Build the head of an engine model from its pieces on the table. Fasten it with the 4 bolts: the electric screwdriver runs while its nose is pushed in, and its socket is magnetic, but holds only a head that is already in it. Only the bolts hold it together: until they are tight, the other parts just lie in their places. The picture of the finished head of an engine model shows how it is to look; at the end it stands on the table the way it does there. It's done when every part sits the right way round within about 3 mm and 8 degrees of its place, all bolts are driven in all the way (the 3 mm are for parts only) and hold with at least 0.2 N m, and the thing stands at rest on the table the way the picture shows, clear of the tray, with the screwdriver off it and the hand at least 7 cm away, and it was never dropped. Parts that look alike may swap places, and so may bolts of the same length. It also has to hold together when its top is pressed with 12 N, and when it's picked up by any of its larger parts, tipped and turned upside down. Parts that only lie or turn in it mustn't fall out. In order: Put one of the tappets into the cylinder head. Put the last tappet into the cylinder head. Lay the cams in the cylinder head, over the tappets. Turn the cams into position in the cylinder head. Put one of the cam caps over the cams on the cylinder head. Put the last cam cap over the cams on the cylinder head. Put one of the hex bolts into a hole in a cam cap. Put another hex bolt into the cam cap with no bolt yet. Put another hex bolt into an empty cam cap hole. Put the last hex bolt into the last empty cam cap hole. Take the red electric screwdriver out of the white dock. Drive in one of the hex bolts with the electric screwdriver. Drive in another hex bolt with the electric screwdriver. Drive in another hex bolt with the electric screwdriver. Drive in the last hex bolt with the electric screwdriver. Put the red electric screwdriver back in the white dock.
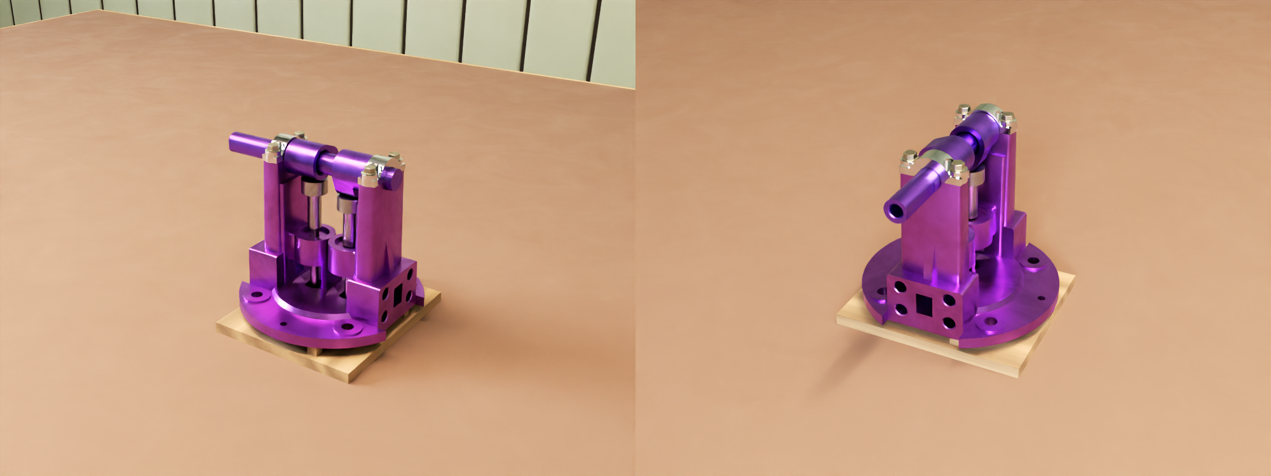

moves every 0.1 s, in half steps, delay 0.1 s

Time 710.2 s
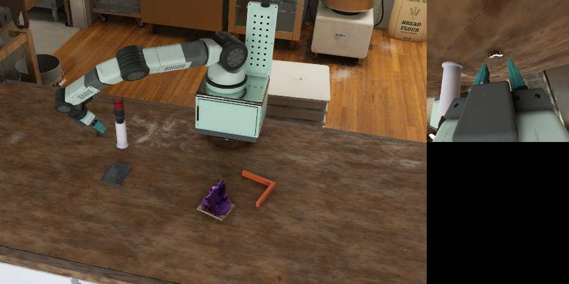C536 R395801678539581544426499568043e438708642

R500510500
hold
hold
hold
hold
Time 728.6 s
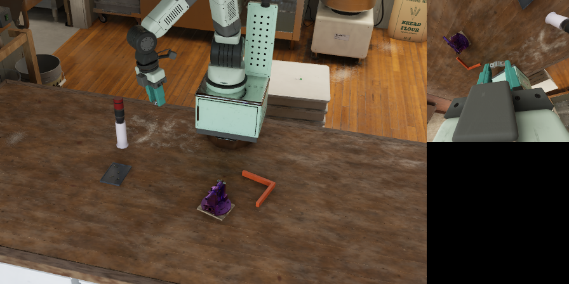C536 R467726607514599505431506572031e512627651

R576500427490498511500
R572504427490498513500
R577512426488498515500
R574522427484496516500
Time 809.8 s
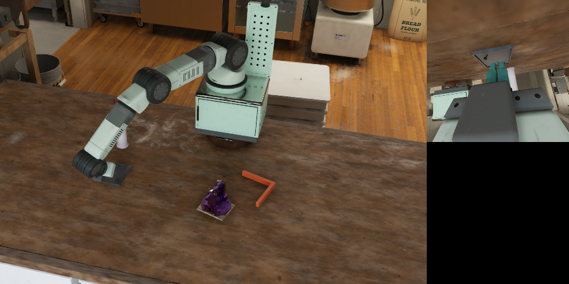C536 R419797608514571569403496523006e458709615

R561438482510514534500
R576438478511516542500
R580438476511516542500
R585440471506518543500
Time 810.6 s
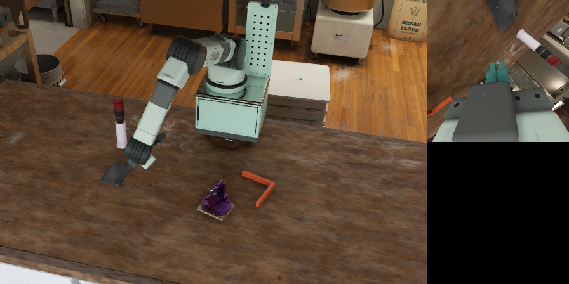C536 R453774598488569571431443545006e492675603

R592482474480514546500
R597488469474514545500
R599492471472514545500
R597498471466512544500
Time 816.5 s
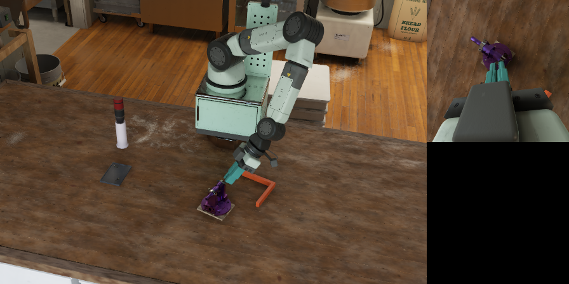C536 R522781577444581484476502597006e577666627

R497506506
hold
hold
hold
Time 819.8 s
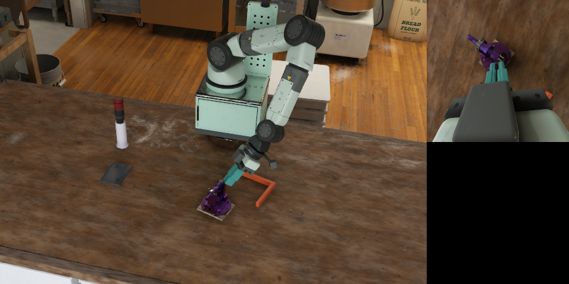C536 R522783578444581484476502597006e578669626

hold
hold
hold
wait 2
Re525518511
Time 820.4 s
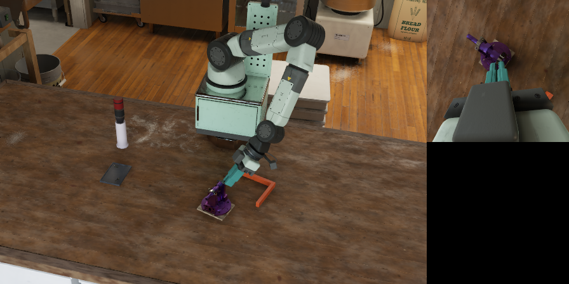C536 R522784578444581484477502597006e578669626

R500500500500500500515
R500500498500500500505
R500500500
hold
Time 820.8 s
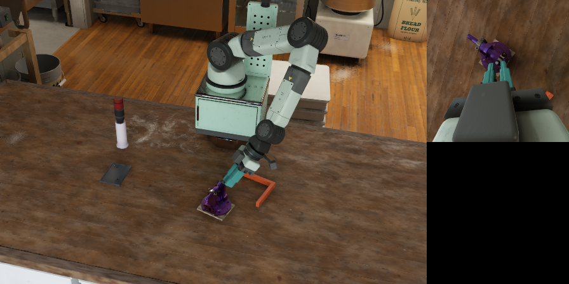C536 R522784577444581485477502597021e581671627

hold
hold
hold
hold
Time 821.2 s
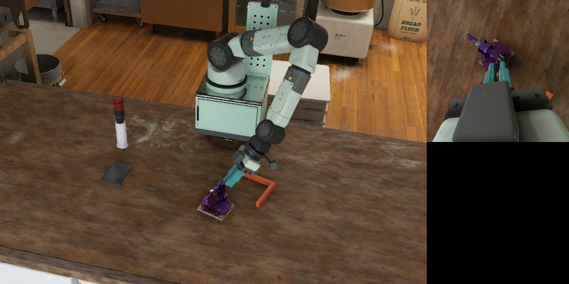C536 R522784578444581485477502597011e581671627

hold
hold
hold
hold
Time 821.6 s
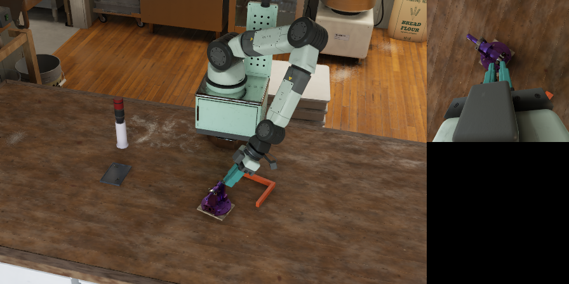C536 R522784578443581485477502597011e581671627

hold
hold
hold
hold
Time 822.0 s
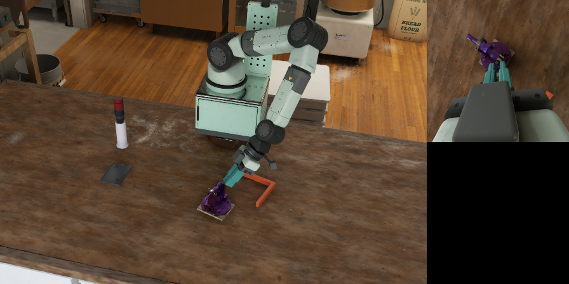C536 R522784578443581485477502597011e581671627

hold
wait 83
R500492500
R502480500
R496466501502498498500
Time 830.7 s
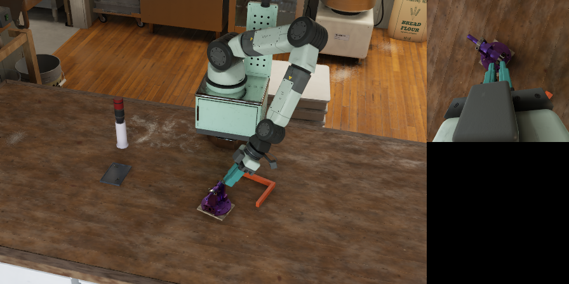C536 R522782578443581485477502597011e581669628

R482456502506496497500
R457452508517490494500
R433452517527484492500
R414452521532480488500
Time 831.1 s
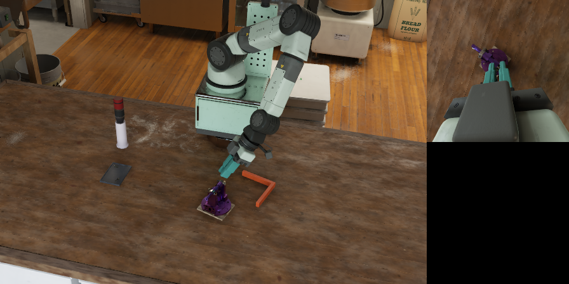C536 R513772580448585491470492595011e568657627

R408456522532480486500
R404462525528480486500
R397466529522478487505
R401476529516478488500
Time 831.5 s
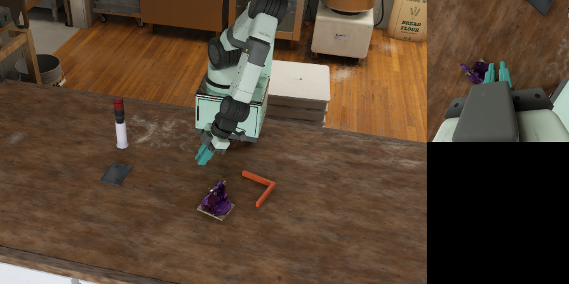C536 R493764585457590501454477586012e542644625

R399482531512480487500
R399488533504482486500
R399492531498482486500
R397502529494484487500
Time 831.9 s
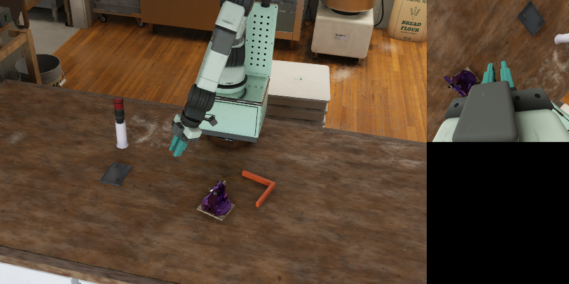C536 R471761591466594499440479577016e519638628

R404512525491486491500
R408524524489488494503
R410538522484490498500
R412552521481494504496
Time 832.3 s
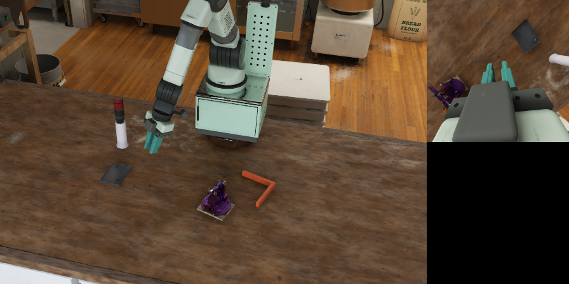C536 R451766596471595488432488572019e498640631

R416564521479498507500
R419574519478500511500
R423578516478502513506
R429578517476502515514e444586450
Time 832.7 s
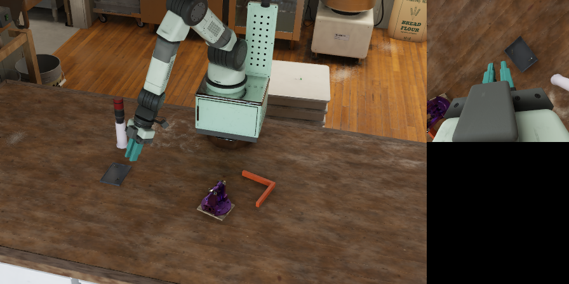C536 R434781600465590474432495573015e482652625

R433574521476502515500
R445568519480502513500
R464560513487502510491
R479552507493502505500
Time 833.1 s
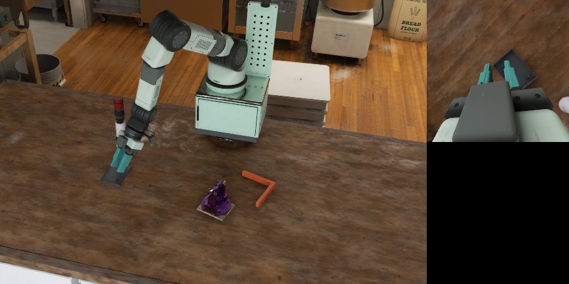C536 R422795604457582462433499574029e471670618

R490544501
R498528500
R500514500
R502506500
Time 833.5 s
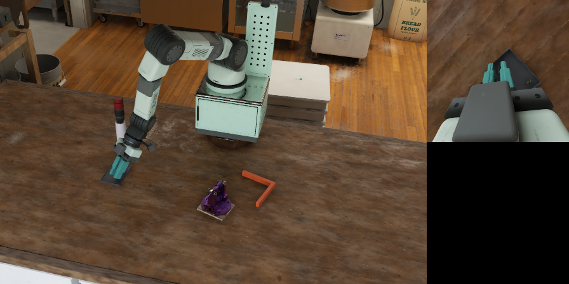C536 R421802604456581462433499575015e469676616

hold
hold
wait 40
R500502500500500500496
R500506500
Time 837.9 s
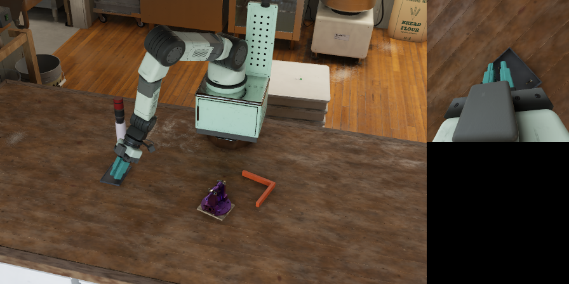C536 R421802604456581462433499575015e469677615

R502510500
R502508500
hold
R500502500
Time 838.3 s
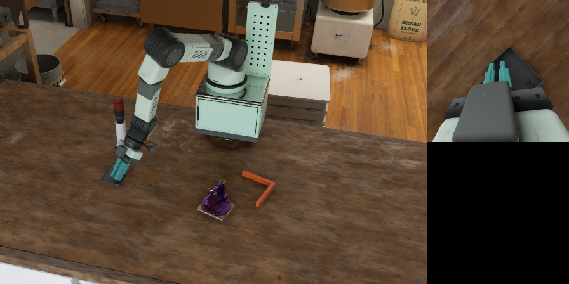C536 R422804604456581462433499575011e469678615

hold
hold
hold
Re493498507
hold
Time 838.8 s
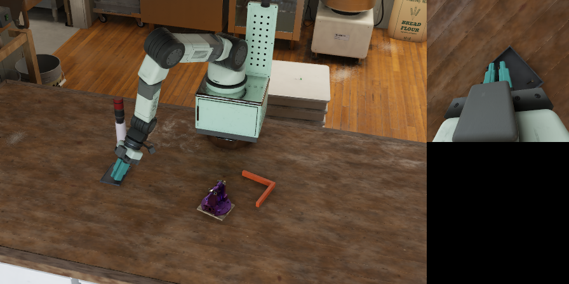C536 R422804604456581462433499575011e468678615

hold
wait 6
R500502500
R500506500
hold
